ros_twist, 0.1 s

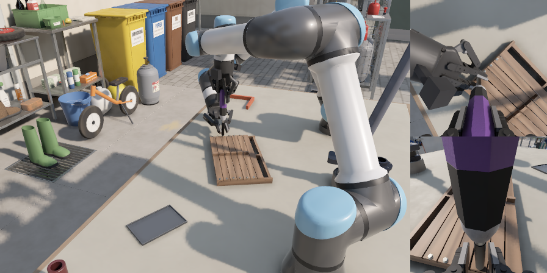R 493 -151 823, -53 68 -51, 79 61 0, 22. L 488 -142 961, 1 1 -100, -94 34 0, 27. Camera 72 1046 1454, 34 -82 -47, -93 -38 -2

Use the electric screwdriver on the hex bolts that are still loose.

right_twist: {linear: {x: 0.000, y: 0.000, z: 0.000}, angular: {x: 0.00, y: 0.00, z: 0.00}}
right_gripper: {position: 0.022}
left_twist: {linear: {x: 0.000, y: 0.000, z: 0.000}, angular: {x: 0.00, y: 0.00, z: 0.00}}
left_gripper: {position: 0.017}
